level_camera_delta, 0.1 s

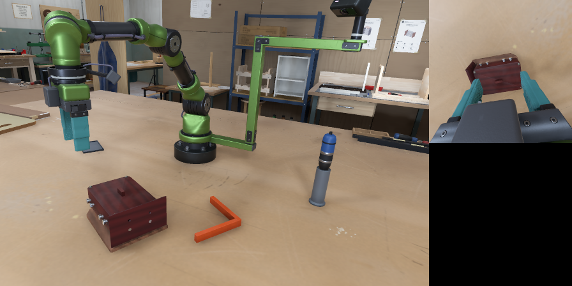R -290 221 580, 0 100 0, -65 0 76, 70. Camera 450, 2 35 94, 100 -5 0

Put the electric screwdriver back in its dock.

done
